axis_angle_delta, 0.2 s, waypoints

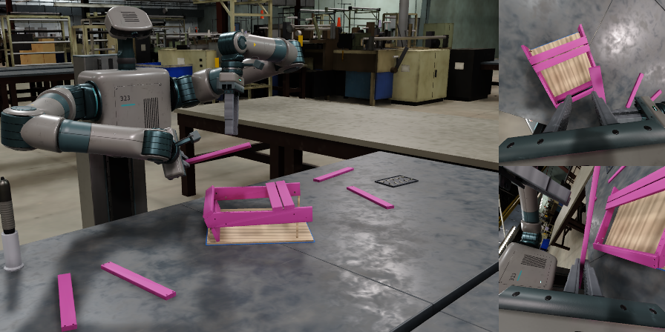R 516 -91 221, -59 70 -39, 46 -10 -88, 9. L 557 56 300, 14 -16 -98, 58 -79 21, 48. Base. Camera 1748 -940 582, -72 65 -24, 67 74 -1

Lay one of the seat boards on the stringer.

right position: -0.7 2.2 1.0; rotation: -0.18 0.93 -0.32 11.5; gripper: 0.0
left position: -0.1 -1.5 -1.1; rotation: -0.43 -0.07 0.90 2.5
